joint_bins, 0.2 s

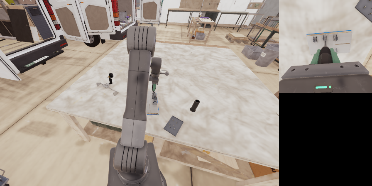R joints 16 45 75 -1 60 -96, 574 -221 162, 0 -1 -100, -98 18 0, 32. Torso joints 449. Base. Camera -86 -12 736, 73 -10 -68, -13 -99 0

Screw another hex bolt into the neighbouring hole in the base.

128 129 128 128 127 128 53 128 128 128 128
